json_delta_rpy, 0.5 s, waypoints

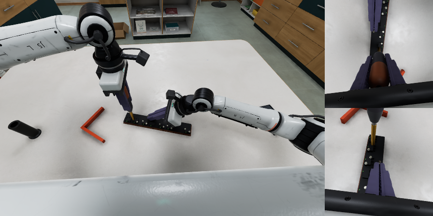R 422 34 32, 19 69 -70, 97 -26 1, 2. L 417 113 153, 1 1 -100, -100 0 -1, 32. Base. Camera 139 -4 522, 56 -3 -83, -5 -100 0

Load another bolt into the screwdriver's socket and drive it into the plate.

{"right": {"position": {"x": -1.1, "y": -1.2, "z": -7.8}, "rotation": {"roll": -0.8, "pitch": 0.6, "yaw": 0.0}, "grip": 0.00}, "left": {"position": {"x": 0.1, "y": 0.1, "z": -6.0}, "rotation": {"roll": -0.4, "pitch": 0.3, "yaw": -0.1}, "grip": 0.17}, "base": {"forward": 0.0, "left": -0.1, "turn_left": 0.0}}
